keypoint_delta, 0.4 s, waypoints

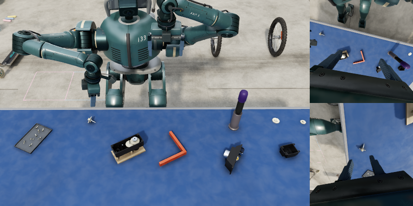R -291 887 881, -20 98 0, 28 6 -96, 49. L 38 658 917, 0 100 0, 100 0 0, 110. Base. Camera 1035, -1 72 69, 100 1 0

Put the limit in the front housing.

R485580492519501514458494510 L500500500
